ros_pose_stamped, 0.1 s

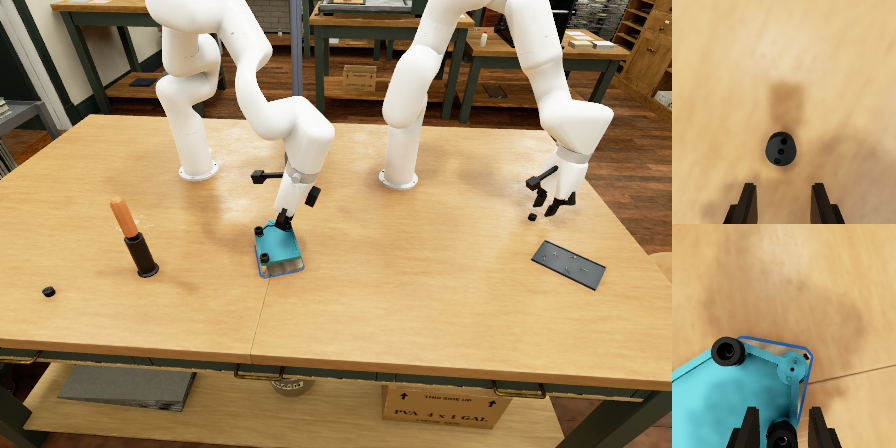R 375 20 838, -7 -33 -94, -98 21 0, 33. L 221 730 804, 2 -7 -100, -92 -40 1, 36. Camera 1093 190 1427, -76 -4 -64, -7 100 1
right_pose: {position: {x: 0.3746, y: 0.0200, z: 0.8380}, orientation: {x: 0.621, y: -0.764, z: 0.108, w: 0.136}}
right_gripper: {position: 0.0330}
left_pose: {position: {x: 0.2214, y: 0.7301, z: 0.8036}, orientation: {x: 0.836, y: -0.547, z: 0.029, w: 0.023}}
left_gripper: {position: 0.0363}

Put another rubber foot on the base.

right_pose: {position: {x: 0.3746, y: 0.0198, z: 0.8531}, orientation: {x: 0.621, y: -0.765, z: 0.108, w: 0.136}}
right_gripper: {position: 0.0325}
left_pose: {position: {x: 0.2291, y: 0.7158, z: 0.8021}, orientation: {x: 0.819, y: -0.537, z: 0.168, w: 0.111}}
left_gripper: {position: 0.0364}
